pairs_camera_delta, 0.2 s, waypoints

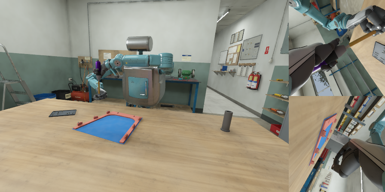R -335 25 907, -29 45 -85, 95 -1 -33, 0, tips 18 40 106, 19 53 107, 7 45 63. L -357 -146 858, -88 40 -24, 34 19 -92, 0, tips 66 -96 79, 21 -30 75, 5 -27 62. Base. Camera 353, 4 -97 -24

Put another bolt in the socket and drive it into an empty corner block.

R: position x=+16 y=-5 z=+4 rotation rx=-0.9 ry=-9.7 rz=+5.6 thumb thumb_x=+1 thumb_y=+4 thumb_z=-2 index index_x=+1 index_y=-4 index_z=-2 middle middle_x=+0 middle_y=-1 middle_z=+1 | L: position x=+0 y=-1 z=+1 rotation rx=-0.2 ry=-0.2 rz=-1.1 grip=+1 thumb thumb_x=-1 thumb_y=+0 thumb_z=+1 index index_x=+0 index_y=-1 index_z=-7 middle middle_x=+0 middle_y=-5 middle_z=-5 | base forward=+0 left=+0 turn_left=+0.0
